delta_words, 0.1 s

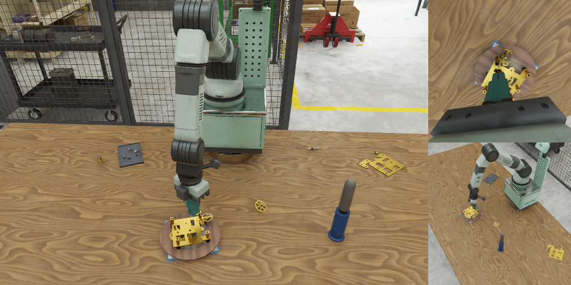R -84 724 692, 0 100 0, 76 0 -65, 2. Camera 806, -2 57 82, 100 3 0

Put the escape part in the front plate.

R left 2 down 12 tipaway 0 open 2
